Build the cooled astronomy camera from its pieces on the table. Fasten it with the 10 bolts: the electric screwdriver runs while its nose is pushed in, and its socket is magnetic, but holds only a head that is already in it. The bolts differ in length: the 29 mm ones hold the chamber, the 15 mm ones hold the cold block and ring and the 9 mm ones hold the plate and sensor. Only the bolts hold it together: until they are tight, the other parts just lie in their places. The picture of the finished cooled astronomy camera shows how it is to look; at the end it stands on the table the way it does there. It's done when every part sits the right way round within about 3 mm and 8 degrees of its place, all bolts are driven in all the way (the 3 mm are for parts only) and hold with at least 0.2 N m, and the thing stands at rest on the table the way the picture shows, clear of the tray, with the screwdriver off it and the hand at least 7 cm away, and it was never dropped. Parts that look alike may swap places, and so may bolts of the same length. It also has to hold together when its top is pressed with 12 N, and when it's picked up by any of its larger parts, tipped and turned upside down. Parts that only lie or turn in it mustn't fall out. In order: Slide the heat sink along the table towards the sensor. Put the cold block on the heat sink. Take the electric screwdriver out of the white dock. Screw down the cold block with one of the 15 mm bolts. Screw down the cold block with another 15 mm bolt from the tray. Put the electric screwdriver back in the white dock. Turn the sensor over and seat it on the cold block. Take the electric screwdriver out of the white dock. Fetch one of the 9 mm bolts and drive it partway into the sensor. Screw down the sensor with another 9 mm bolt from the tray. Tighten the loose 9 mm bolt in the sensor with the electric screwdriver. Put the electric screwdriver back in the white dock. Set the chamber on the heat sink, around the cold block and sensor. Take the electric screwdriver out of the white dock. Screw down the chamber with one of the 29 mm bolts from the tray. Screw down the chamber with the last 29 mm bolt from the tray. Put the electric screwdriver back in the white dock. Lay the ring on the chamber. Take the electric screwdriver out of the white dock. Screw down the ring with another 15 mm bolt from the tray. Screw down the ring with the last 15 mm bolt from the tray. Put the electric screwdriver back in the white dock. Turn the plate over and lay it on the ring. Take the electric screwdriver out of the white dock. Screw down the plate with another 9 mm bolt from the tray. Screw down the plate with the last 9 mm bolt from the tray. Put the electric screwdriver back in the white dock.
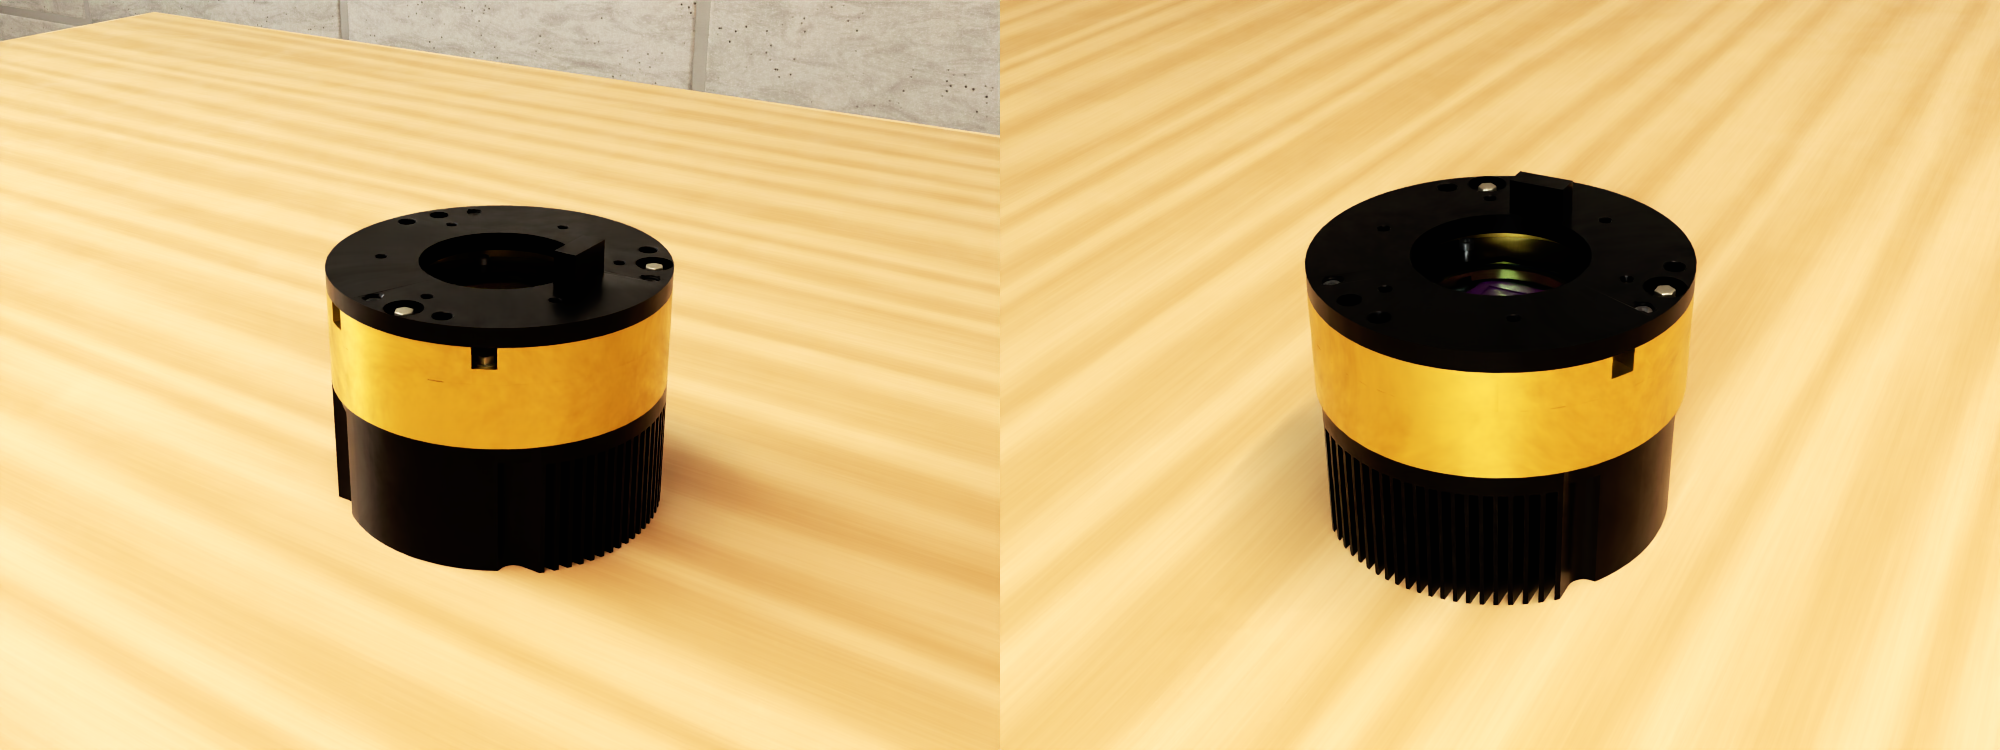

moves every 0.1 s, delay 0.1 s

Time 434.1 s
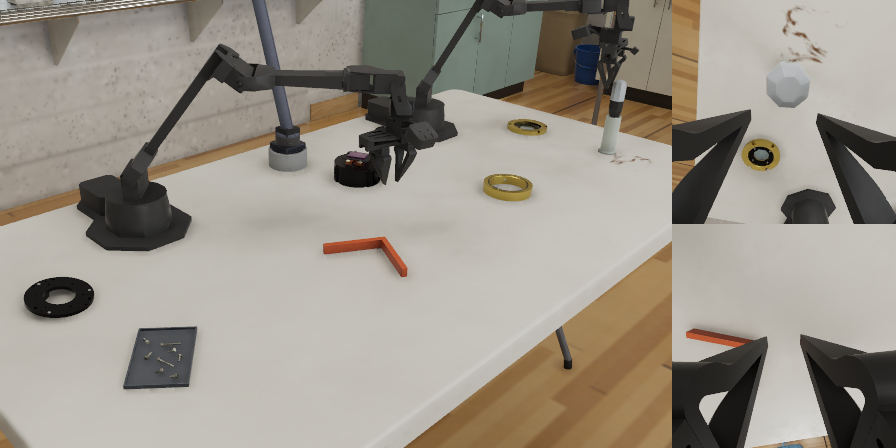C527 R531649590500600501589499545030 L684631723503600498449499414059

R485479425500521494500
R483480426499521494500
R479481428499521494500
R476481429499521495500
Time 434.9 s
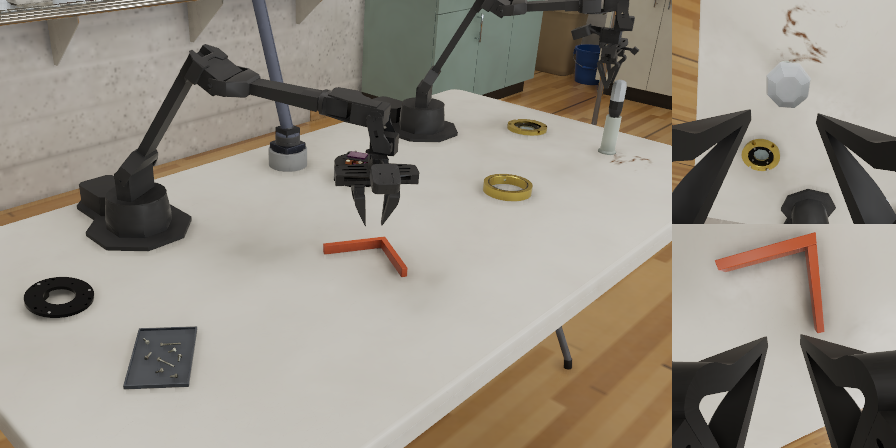C527 R519652546500600501600500502030 L684631723503600498449499414059

R464481438498521495500
R461482439497521495500
R458483440497522495500
R454484440497522495500
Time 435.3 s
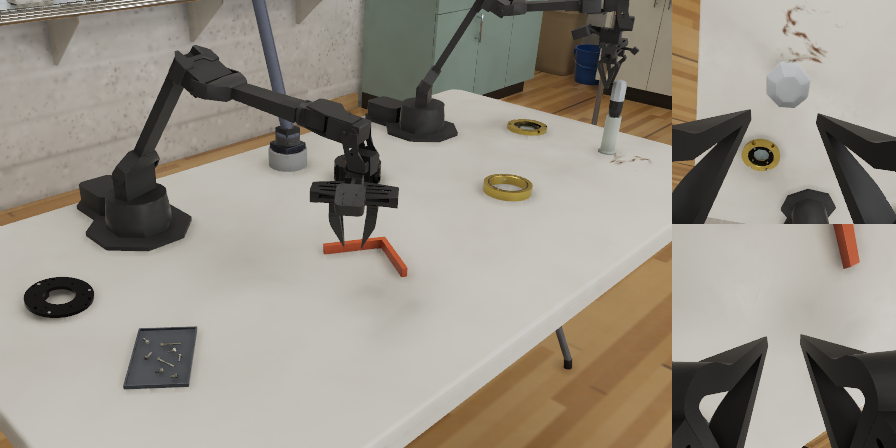C527 R509653527500600501598500480030 L684631723503600498449499414059

R451485441497522495500
R448485444497522495500
R446486448497522496500
R444487453496523496500
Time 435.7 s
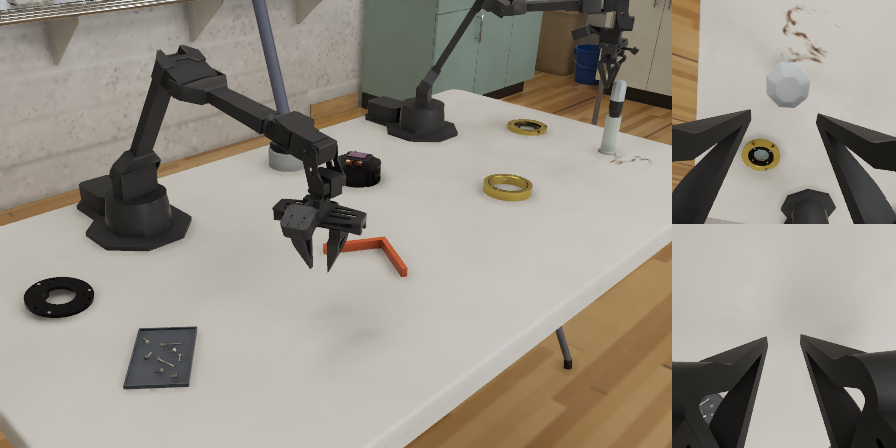C527 R494655509501600501591499458030 L684631723503600498449499414059

R441488457496523496500
R438487459496523496500
R435486461496523497500
R433486465496523497500
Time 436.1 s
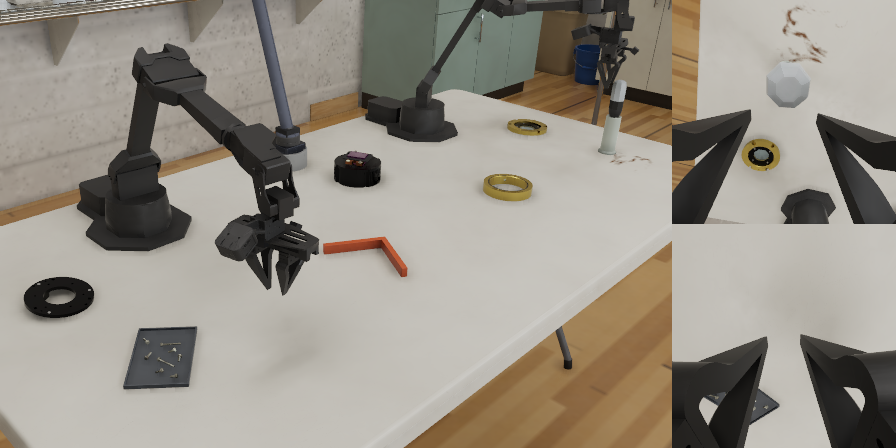C527 R476658496501600501578499437030 L684631723503600498449499414059

R433486468496523497500
R433486471496523497500
R437488475496522497500
R442491479495520498500
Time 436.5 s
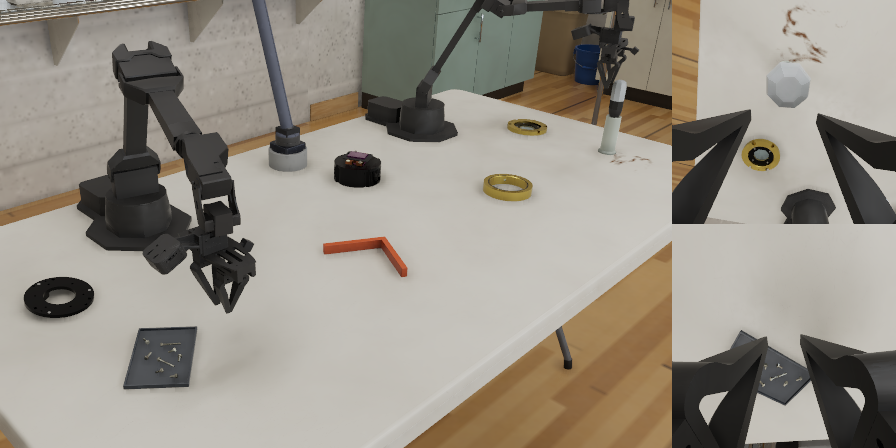C527 R456659486501600501561500420030 L684631723503600498449499414059

R453501484496516498500
R465514489498511499500
R478518493499507500500
R488517496500504500500
